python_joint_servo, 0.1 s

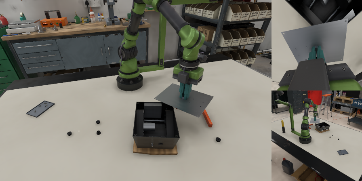R joints -30 20 -10 100 -14 69 53, 388 158 148, 2 2 -100, -81 -59 -2, 8. Camera 825 -128 505, -82 16 -56, 22 97 -4
arm.servo_j([-0.523, 0.356, -0.173, 1.746, -0.252, 1.210, 0.923])
arm.gripper.move(0.008)

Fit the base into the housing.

arm.servo_j([-0.504, 0.347, -0.217, 1.748, -0.250, 1.230, 1.010])
arm.gripper.move(0.000)
